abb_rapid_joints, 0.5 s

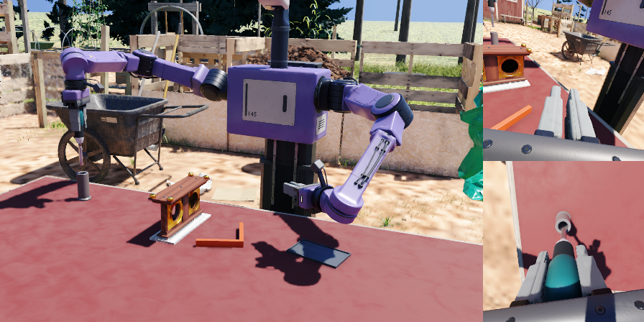R joints 140 71 41 80 67 114 -144, 492 -527 259, -1 0 -100, 94 33 -1, 35. L joints 94 46 47 69 48 -123 95, 456 216 161, -51 -85 -10, -86 51 0, 11. Torso joints 719. Base. Camera 1642 650 593, -86 -43 -27, -45 89 2
T_ROB_R: MoveAbsJ [140.4,71.3,41.2,80.3,66.9,113.5,-143.9], vmax, fine, tool0;
T_ROB_R: g_MoveTo 34.6;
T_ROB_L: MoveAbsJ [93.9,46.5,47.3,69.1,48.2,-123.1,95.1], vmax, fine, tool0;
T_ROB_L: g_MoveTo 10.7;
Set_torso [719.3];
Set_base [0.0,0.0,0.0];

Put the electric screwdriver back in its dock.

T_ROB_R: MoveAbsJ [138.1,72.5,41.3,81.5,67.7,110.0,-141.8], vmax, fine, tool0;
T_ROB_R: g_MoveTo 24.8;
